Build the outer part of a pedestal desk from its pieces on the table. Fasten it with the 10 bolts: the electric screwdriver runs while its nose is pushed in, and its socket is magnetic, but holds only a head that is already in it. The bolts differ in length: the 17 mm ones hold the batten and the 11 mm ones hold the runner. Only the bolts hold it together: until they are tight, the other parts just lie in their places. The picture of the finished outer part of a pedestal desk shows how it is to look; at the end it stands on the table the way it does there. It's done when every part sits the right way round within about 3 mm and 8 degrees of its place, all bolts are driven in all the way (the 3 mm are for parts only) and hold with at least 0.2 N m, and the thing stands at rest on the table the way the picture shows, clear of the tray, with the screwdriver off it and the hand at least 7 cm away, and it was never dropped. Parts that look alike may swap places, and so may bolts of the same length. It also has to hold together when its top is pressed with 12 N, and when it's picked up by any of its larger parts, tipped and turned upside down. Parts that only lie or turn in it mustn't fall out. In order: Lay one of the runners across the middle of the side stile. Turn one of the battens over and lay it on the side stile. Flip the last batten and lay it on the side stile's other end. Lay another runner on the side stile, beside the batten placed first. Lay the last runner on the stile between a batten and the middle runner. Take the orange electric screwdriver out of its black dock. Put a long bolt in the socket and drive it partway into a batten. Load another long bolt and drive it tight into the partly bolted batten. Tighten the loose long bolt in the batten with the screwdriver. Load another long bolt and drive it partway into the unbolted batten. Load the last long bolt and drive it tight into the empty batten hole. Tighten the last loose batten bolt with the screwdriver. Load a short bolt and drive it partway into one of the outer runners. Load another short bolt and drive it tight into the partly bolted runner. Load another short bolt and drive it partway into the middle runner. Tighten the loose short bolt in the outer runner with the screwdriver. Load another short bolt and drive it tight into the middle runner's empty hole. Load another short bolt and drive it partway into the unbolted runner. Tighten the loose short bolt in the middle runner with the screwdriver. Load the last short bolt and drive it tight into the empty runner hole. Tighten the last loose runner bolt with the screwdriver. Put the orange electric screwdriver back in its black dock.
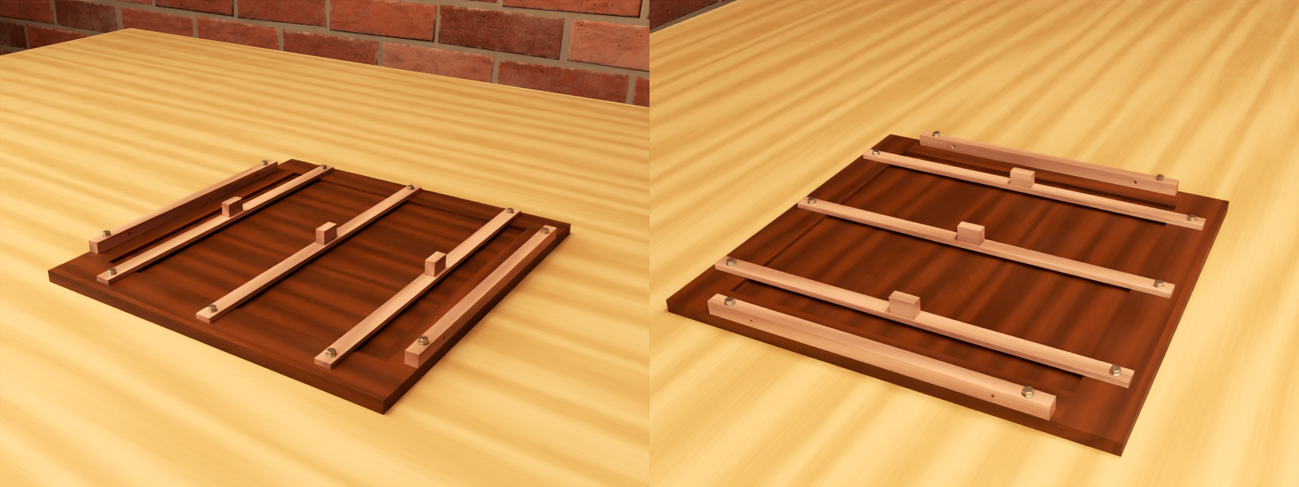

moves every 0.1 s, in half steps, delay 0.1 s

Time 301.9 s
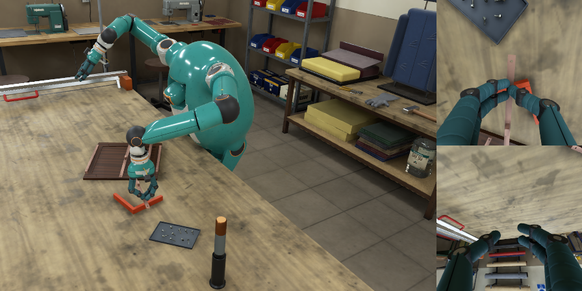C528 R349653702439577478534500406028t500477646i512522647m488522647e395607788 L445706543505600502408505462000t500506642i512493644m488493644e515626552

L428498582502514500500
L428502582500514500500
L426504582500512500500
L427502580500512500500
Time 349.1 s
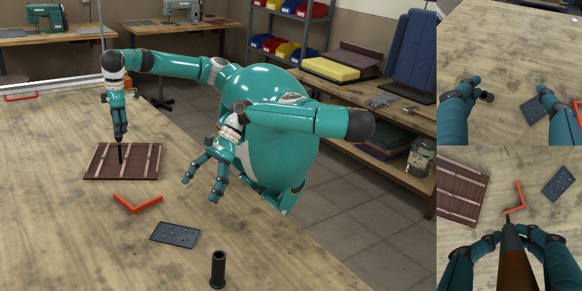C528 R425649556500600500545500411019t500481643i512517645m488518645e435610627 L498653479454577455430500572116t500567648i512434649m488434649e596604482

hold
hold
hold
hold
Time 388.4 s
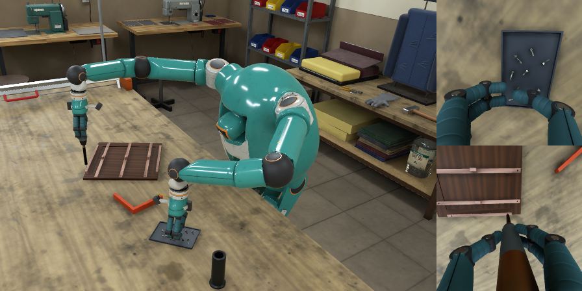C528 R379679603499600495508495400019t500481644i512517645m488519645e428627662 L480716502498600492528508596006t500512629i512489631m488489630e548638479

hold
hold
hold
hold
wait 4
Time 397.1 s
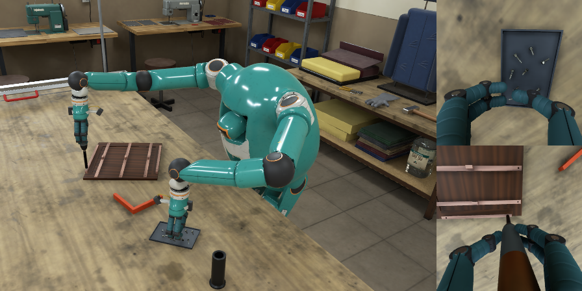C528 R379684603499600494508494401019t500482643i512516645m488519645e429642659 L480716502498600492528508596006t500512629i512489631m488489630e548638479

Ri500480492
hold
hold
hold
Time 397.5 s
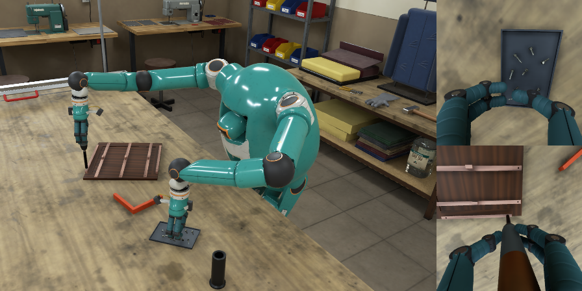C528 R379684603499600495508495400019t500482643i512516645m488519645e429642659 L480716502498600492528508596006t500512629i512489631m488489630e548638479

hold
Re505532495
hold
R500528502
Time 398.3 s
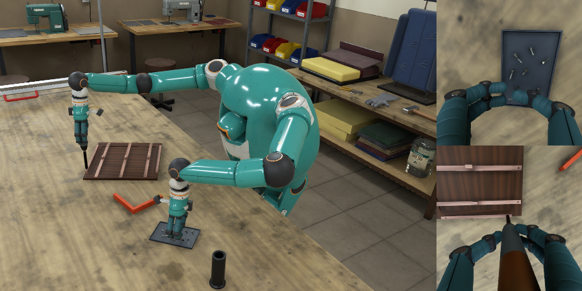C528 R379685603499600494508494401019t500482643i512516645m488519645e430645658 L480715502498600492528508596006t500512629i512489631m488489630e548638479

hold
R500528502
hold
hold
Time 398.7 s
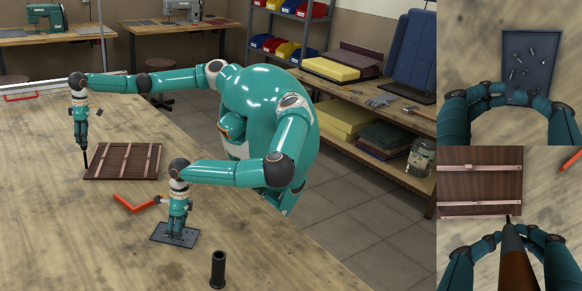C528 R379685603499600494509495401019t500482643i512516645m488519645e430645658 L480715502498600492528508596006t500512629i512489631m488489630e548638479

R498530500
hold
hold
R500526502
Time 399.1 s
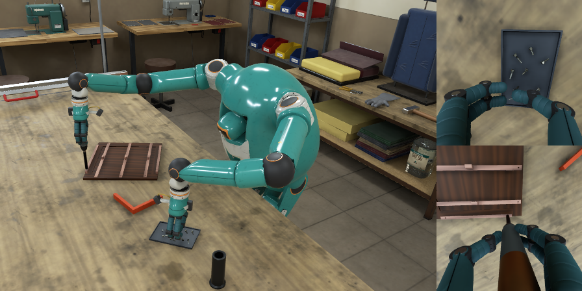C528 R379685603499600494508495401019t500482643i512516645m488519645e430645657 L480715502498600492528508596006t500512629i512489631m488489630e548638479

R500516502
R500508506499500496500
R491506515490500492500m500477491
R484508527482500486500
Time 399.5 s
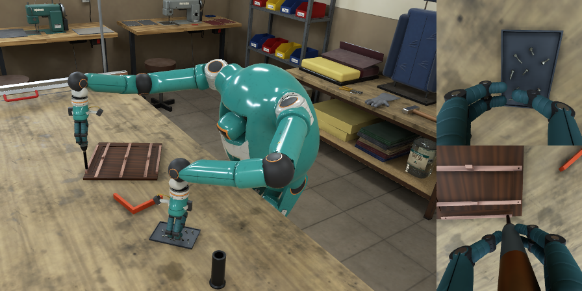C528 R379685603501600493509493401019t500482643i512517645m488519645e430645659 L480715502498600492528508596006t500512629i512489631m488489630e548638479

R480512534475500484500
R478516536473500482500
R478518536475500482500
R478520534475500484500
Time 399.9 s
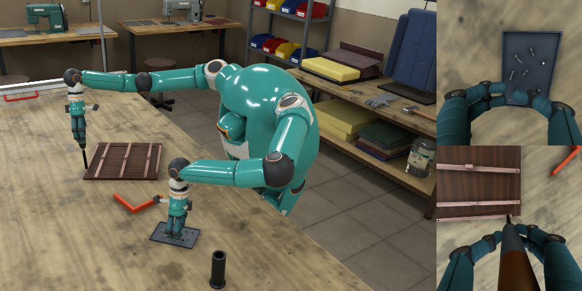C528 R375685609511597477507476403019t500482643i512517645m488519645e430645662 L480715502498600492528508596006t500512629i512489631m488489630e548638479

R482520527480500486500
R486516520485500489500
R492506510492500494500
R497494505502500500500
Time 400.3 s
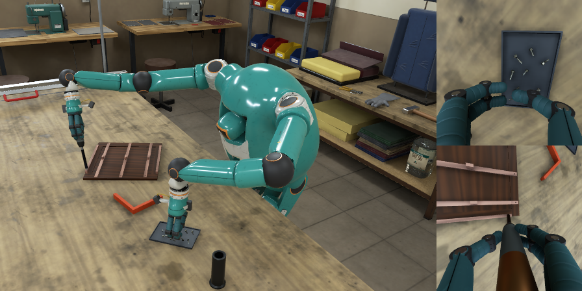C528 R371687615521590461504460409019t500482643i512517645m488519645e429643660 L480715502498600492528508596006t500512629i512489631m488489630e548638479

R502484500514500507500
R502472500526500514500
R501460498540500521500
R500452494547500523500
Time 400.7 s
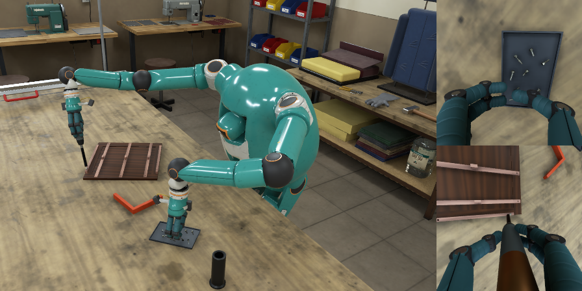C528 R371684615517594470505469405019t500482643i512517645m488519645e429642661 L480715502498600492528508596006t500512629i512489631m488489630e548638479

R503460495540500521500
R503472497529500516500i500480491
R500488500514500507500
R500496500504500501500
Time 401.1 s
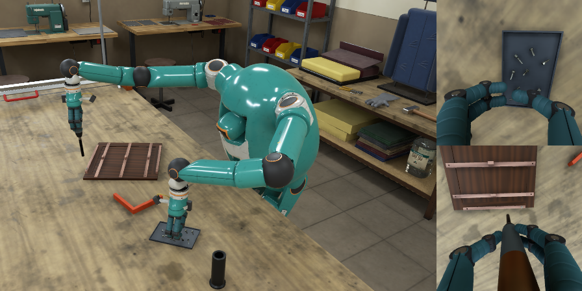C528 R371676615501600499508499400019t500482643i512517645m488519645e429637658 L480715502498600492528508596006t500512629i512489631m488489630e548638479

hold
hold
hold
hold
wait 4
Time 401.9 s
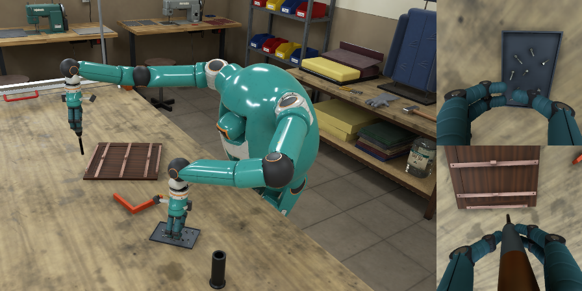C528 R371675615501600501508501400019t500482643i512517645m488519645e428637658 L480715502498600492528508596006t500512629i512489631m488489630e548638479

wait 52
Rm500476490
hold
hold
hold
hold
hold
hold
hold
L498504500
L497508503
L497510503
L496510501
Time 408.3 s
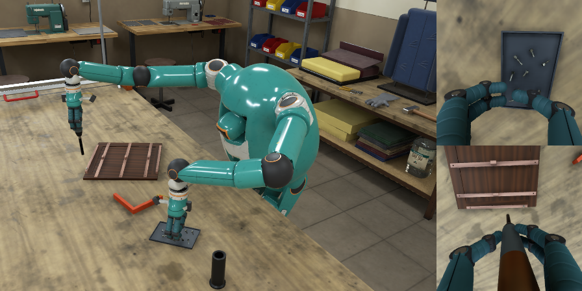C528 R371676615501600501508501400019t500482643i512517645m488519645e428637658 L479717502498600492528508596006t500512629i512489631m488489630e547639479

L496510501
L495508503498502500500
L495508503
L495508503
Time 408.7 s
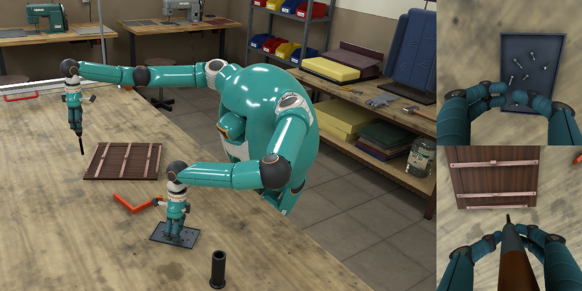C528 R371676615501600501508501400019t500482643i512517645m488519645e428637658 L478719503498600492529509595006t500512629i512489631m488489630e546640480

L495510503
L497510503
L500508502
L500508502
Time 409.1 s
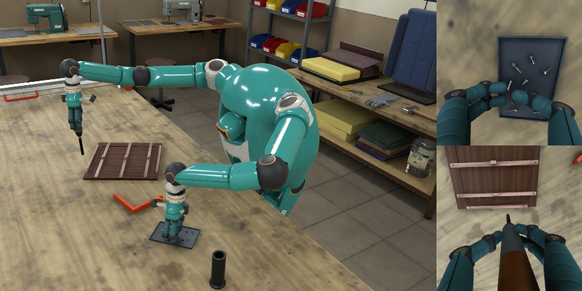C528 R371676615501600501508501400019t500482643i512517645m488519645e428637658 L477721504498600492529509595006t500512629i512489631m488489630e545641480

L500510502
L502510500
L502506500
L500506500
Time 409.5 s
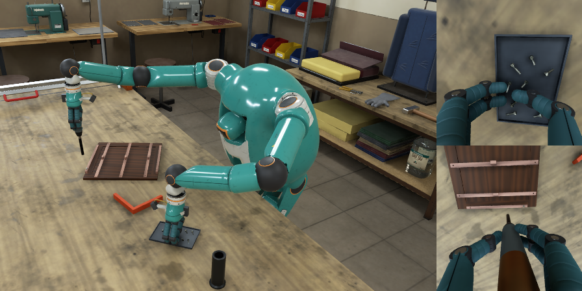C528 R371676615501600501508501400019t500482643i512517645m488519645e428637658 L477723504498600491529509595006t500512629i512489631m488489630e544642480

L498506500
L500506500
L500500500
hold
Lt500501501
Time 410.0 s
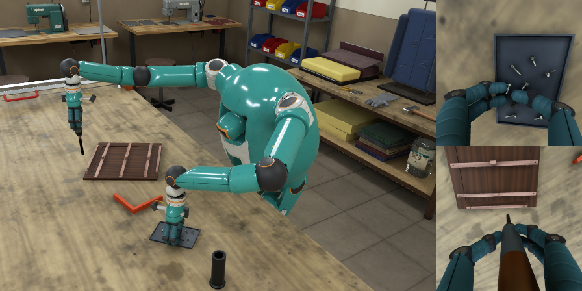C528 R371676615501600501508501400019t500482643i512517645m488519645e428637658 L477723504498600491529509595006t500512629i512489630m488489630e544643481

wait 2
Rt500527487
hold
Lt500497501i500503500m500503500
Rt500527486 Lt500495500i500505500m500505500
hold
L502500500t500496500i500505500m500505500
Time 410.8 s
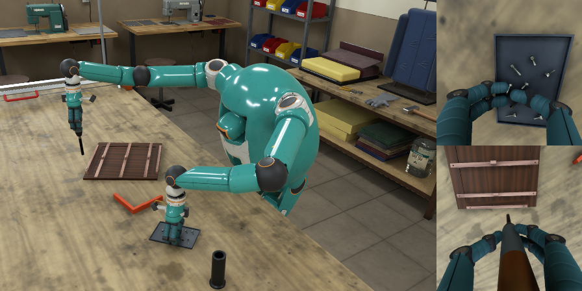C528 R371676615501600501508501400019t500482644i512517645m488519645e428637658 L477723504498600492529509595000t500509629i512492630m488492630e544643480

Lt500500499i500501500m500501500
Lt500498499i500502499m500502499
Lt500496497i500503498m500503498
Li500504498
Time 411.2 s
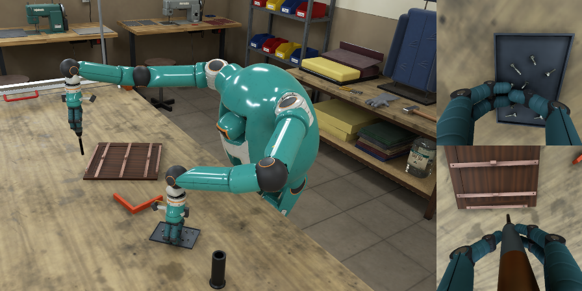C528 R371676615501600501508501400019t500482644i512517645m488519645e428637658 L478723504498600492529509595000t500506628i512495630m488495630e545643480

Lt500498499i500502499
L500498500m500501500
L500494500t500498499
L500486500i500502499m500502499
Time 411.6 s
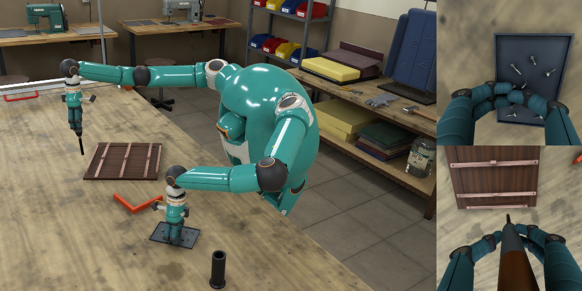C528 R371676615501600501508501400019t500482644i512517645m488519645e428637658 L478723504498600492529509595000t500506628i512496629m488496630e545642480

L500480502t500497499
L501478504i500503499m500503499
L503476503t500497498
L502484501t500497498
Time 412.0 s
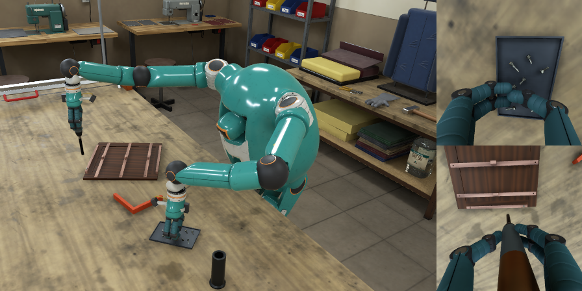C528 R371676615501600501508501400019t500482644i512517645m488519645e428637658 L478718504497600491529509595000t500505628i512496630m488497630e545640480

hold
Lt500496498
hold
hold
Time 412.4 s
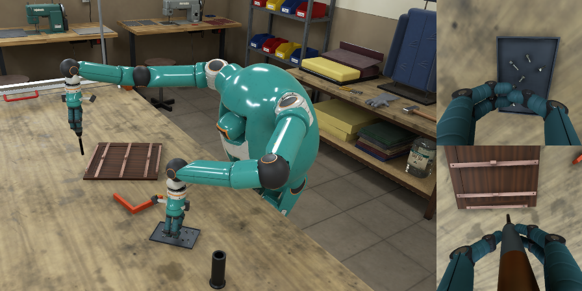C528 R371676615501600501508501400019t500482644i512517645m488519645e428637658 L478717504498600491529509595000t500505629i512496630m488497630e545640480

hold
hold
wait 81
R509498496498498500500 L498498509507500502500
R524498488494496500500 L495496522516500504500
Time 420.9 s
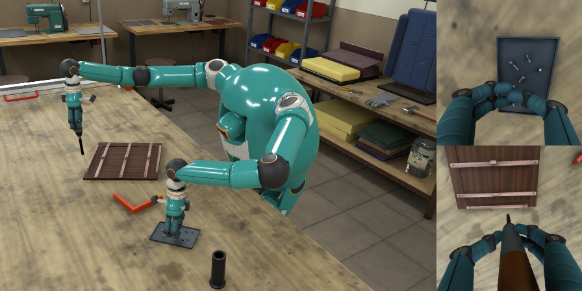C528 R372676615501600500508500400019t500482644i512517645m488519645e429637658 L478717505497600493529507596000t500505629i512496630m488497630e546640480

R548494476487494499500e503506545 L492494541531498509500
R574492465483492498500e507500562 L486490561547498513500
R591492459481488497500 L482490577558498518500
R594492454479486497500 L481490587564498523500
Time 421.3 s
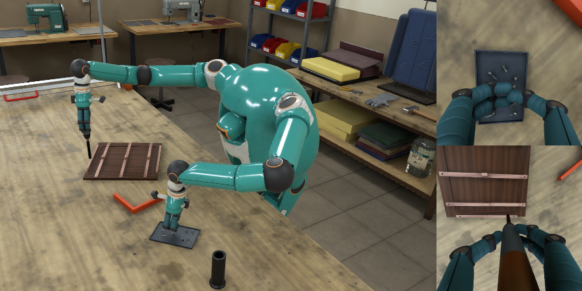C528 R383675609501600491513491401019t500482644i512517645m488519645e429638666 L475715516489598519528484595000t500505629i512496630m488497630e549642479

R591494452478486495500 L481494589565498527500
R593490452478488493500e509522527 L479492588565498531500
R597490451476488494500 L480492583562498532500t500497498
R597492453476486494500 L483492579555498530500
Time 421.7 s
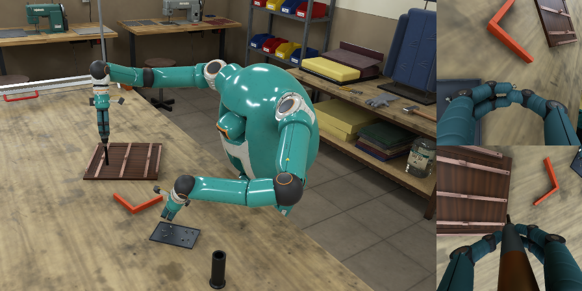C528 R407673597507596473523472407019t500482644i512517645m488519645e432645676 L469713539469569565535445576000t500505629i512496630m488497630e558657480

R597492453478486493500 L486494561543498524500
R600496454478486493500 L491500539529498517500
R600498454477486491500 L495502520515498511500
R596498455479486491500 L500502506505500505500
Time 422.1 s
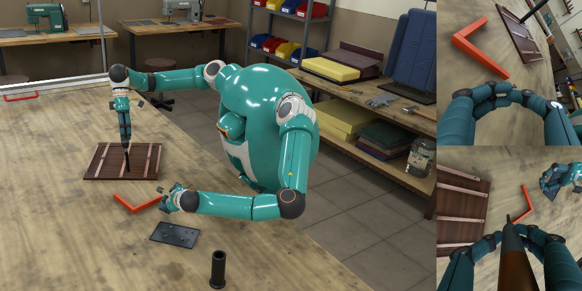C528 R426672588513591460530458414019t500482644i512517645m488519645e433650677 L467712548460548578543435562000t500505629i512496630m488497630e561668484

R592496454479486491500 L500500502502500501500
R589496453479488491500
R579500453482490492500
R565508455484490494500
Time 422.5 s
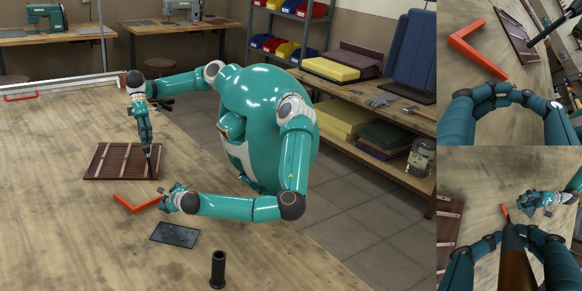C528 R448672576524582447535442426019t500482644i512516645m488519645e435660673 L467712549459546579543434561000t500505629i512496630m488497630e562670485

R548520461490492494500
R530528470495496497500
R516526480
R509518485
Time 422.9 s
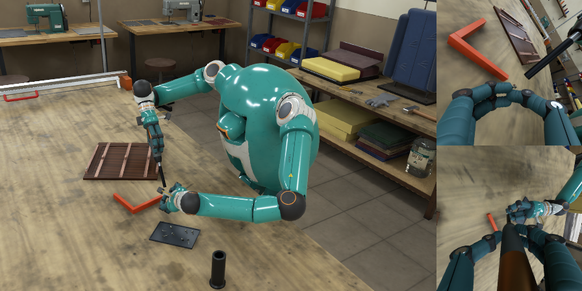C528 R456677569528578445536438430019t500482644i512516645m488519645e437664669 L467712549459546579543434561000t500505629i512496630m488497630e562670485

R504510493
hold
hold
hold
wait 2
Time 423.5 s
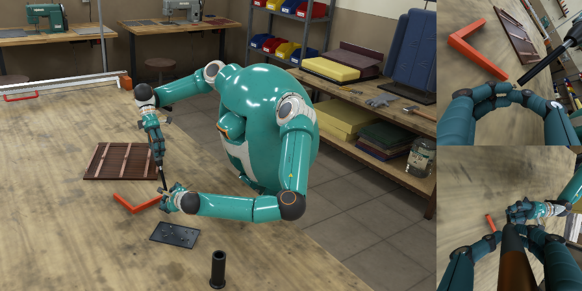C528 R456679568528578444536438430019t500482644i512516645m488519645e437666667 L467712549459547579543434561000t500505629i512496630m488497630e562670485

hold
hold
hold
hold
hold
hold
hold
hold
hold
hold
Ri500481492
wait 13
R500502500
R498506500
R500508500
R502508500
R501506498
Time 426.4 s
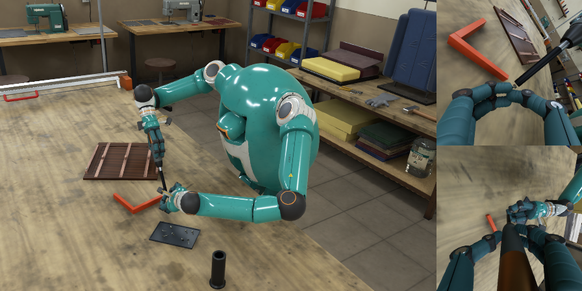C528 R456680568528578444536438430019t500482644i512516645m488519645e438667668 L467712549459547579543434561000t500505629i512496630m488497630e562670485

R500504498
R500504500501504498500 L500498500
R500504502502510493500
R500502498505518488500
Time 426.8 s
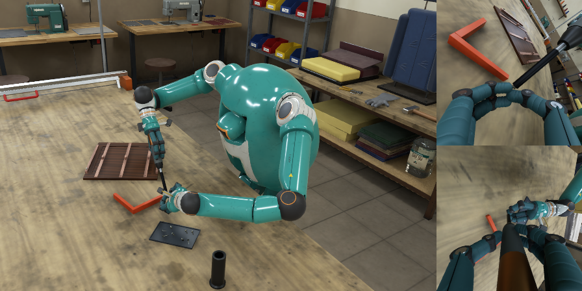C528 R456681568528578444534438429019t500482644i512516645m488519645e438668668 L467712549459547579543434562000t500504628i512496630m488497630e562670485

R499500496510528483500
R503498495513536478500
R505498497513538476500
R504498499514542474500 Li500504498m500503498
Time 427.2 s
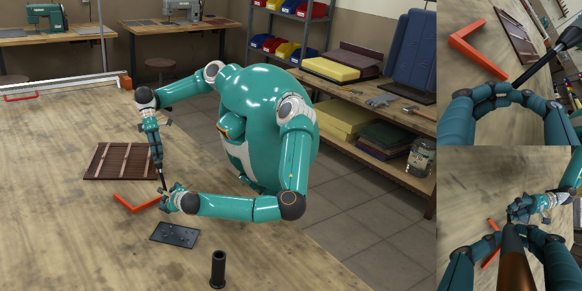C528 R456681567526579444512440421019t500482644i512516645m488519645e438668667 L467712549459546579543434561000t500504628i512496630m488497630e562670485

R504500501514542472500 Lt500499499i500502499m500502499
R503500503508526484500
R499502502501504498500
R496500499494484510500 Lt500498499
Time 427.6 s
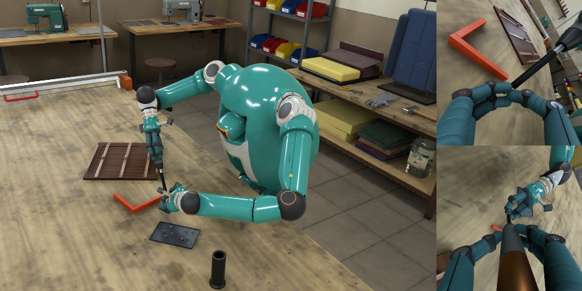C528 R457681567525579444480448417019t500482644i512516645m488519645e439669666 L467712549459546579543434561000t500505629i512496630m488497630e562670485

R497500497488468519500
R499498496488460526500
R501498498486458528500 Li500503499
R502500500486458526500
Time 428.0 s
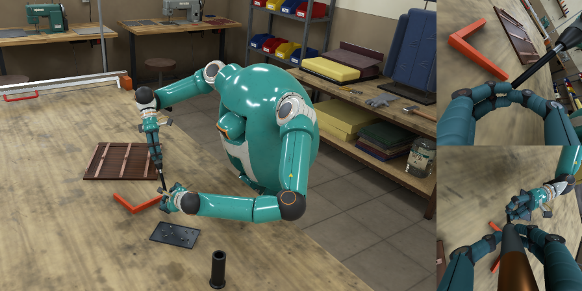C528 R457681567526579444509441420019t500482644i512516645m488519645e438668667 L467712549459546579543434561000t500505629i512495630m488497630e562670485

R500500502486460526500
R499502502486460526500
R496502501486460526500
R496502501486460526500 Li500503498
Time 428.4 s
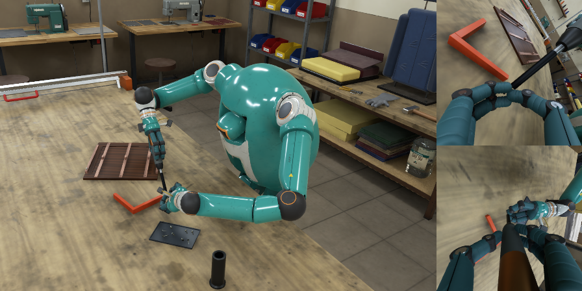C528 R456682567528578444544438435019t500482644i512516645m488519645e438667668 L467712549459546579543434561000t500505629i512495631m488497630e562670485

R498500499486460526500 Lt500497498i500504498m500503499
R500498498488460526500 Lt500496498
R501498498488458526500 Lm500503498
R502500500486458526500
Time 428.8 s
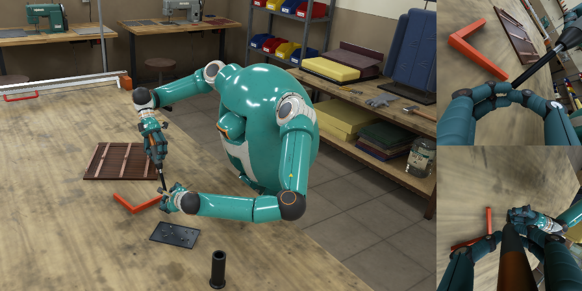C528 R456682567530578445569443456019t500482644i512516645m488519645e437666668 L467712549459546579543434561000t500505629i512496631m488497630e562670485

R500500502486460526500 Lt500498499m500502499
R500500500486460526500 Li500503498
R500500498488460526500
R500500498492474516500
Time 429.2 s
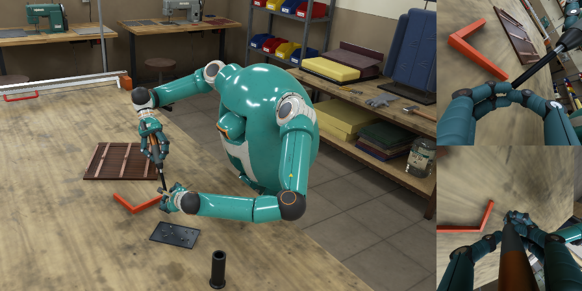C528 R456682567531578446589456487019t500482644i512516645m488519645e437665667 L467712549459546579543434561000t500505629i512495631m488497630e562670485

R500500498495490505500 Li500504498
R500500500
R500500500500500500500
hold
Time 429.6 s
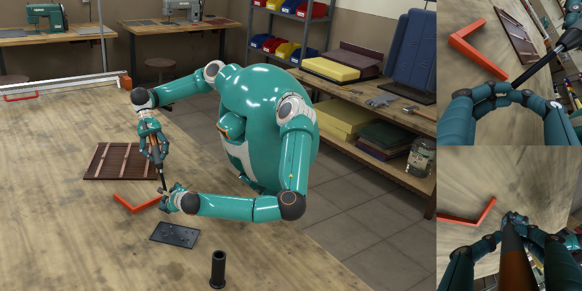C528 R456682567532579447593462499019t500482644i512516645m488519645e437665667 L467712549459546579543434561000t500505629i512495631m488497630e562670485

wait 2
L500500498
L500502498
L501504496i500503498
L503508495t500499499
L504512493
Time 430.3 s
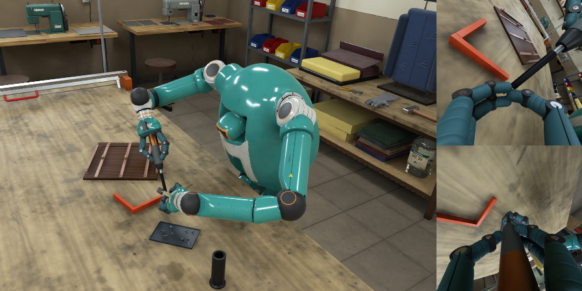C528 R456682567532579447593462499019t500482644i512516645m488519645e437665667 L467712548459546579543434561000t500505629i512496631m488497630e562671486

L506516490i500502499m500501499
L506516490
L506514492
L505510495
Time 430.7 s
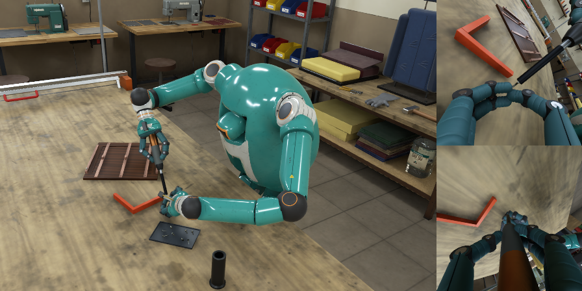C528 R456682567532579447593462499019t500482644i512516645m488519645e437665667 L468715546459547579543434562000t500505629i512497630m488497630e564672486

L501506498t500499500m500501500
hold
R500498500 L500500500
Li500499500m500501499
Li500499500
Li500499500
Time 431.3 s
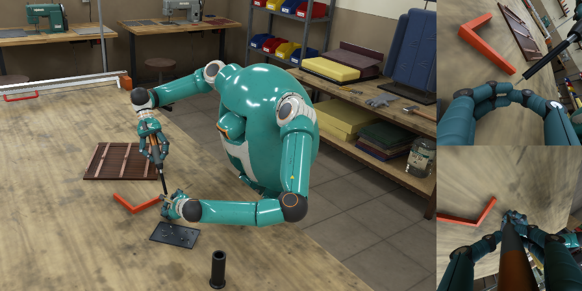C528 R456682567532579447593462499019t500482644i512516645m488519645e437665667 L468716546459546579543434561000t500505629i512496630m488496631e564672486

Li500501500
Li500501500
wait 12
R494494508502502500500 L500490498498498499500
R486488518502506501500 L501474496498496499500
